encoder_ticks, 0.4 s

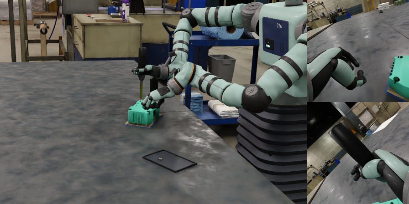R joints 74 67 -108 110 -20 -81 -108, 570 -228 197, 71 70 2, 70 -71 -4, 0, tips 13 59 90, 17 36 102, 4 29 100. L joints 53 15 -54 89 29 -88 127, 555 -50 92, 24 -42 -87, -92 -37 -8, 5, tips 15 -27 90, 15 -52 92, 5 -36 62. Torso joints 247. Base. Camera 944 1467 566, -25 -93 -27, -97 25 3
2895,2811,814,3301,1825,1131,823,0,13,59,90,17,36,102,4,29,100,2647,2221,1430,3056,2378,1046,3495,5,15,-27,90,15,-52,92,5,-36,62,247,0,0,2048

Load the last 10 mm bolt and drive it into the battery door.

2897,2812,813,3303,1828,1133,819,0,15,69,83,16,28,97,4,28,99,2554,2133,1572,3017,2338,707,3720,5,15,-27,91,14,-52,92,5,-37,62,247,0,0,2048
